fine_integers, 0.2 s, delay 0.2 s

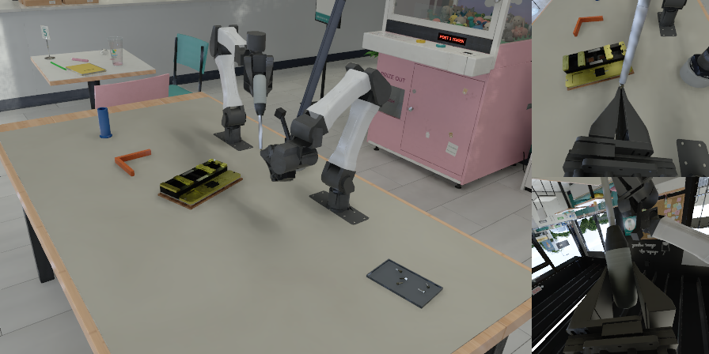R 189 60 305, 50 87 -4, -87 50 0, 37. L 232 148 160, 12 -85 -52, -97 2 -25, 2. Camera 965 1171 723, -52 -72 -45, -82 58 3
18920,6046,30543,-8366,14434,8057,3713,23177,14780,15990,15238,-17917,11213,178

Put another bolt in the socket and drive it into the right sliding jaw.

18927,6065,30634,-8338,14408,8076,2713,23150,14490,16188,15354,-17849,11161,0
